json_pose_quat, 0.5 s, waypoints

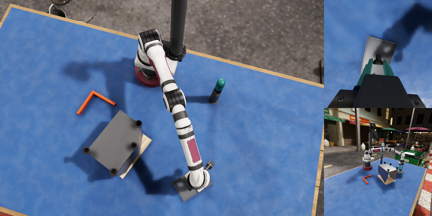R 465 317 39, 3 -2 -100, -54 -84 0, 30. Camera 560 228 1307, -29 -10 -95, -29 96 -1
{"arm": {"position": [0.465, 0.317, 0.039], "rotation": [0.005, 0.959, -0.283, 0.015], "gripper": 0.030}}

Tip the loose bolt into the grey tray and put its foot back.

{"arm": {"position": [0.466, 0.319, 0.030], "rotation": [0.050, 0.941, -0.278, 0.184], "gripper": 0.024}}
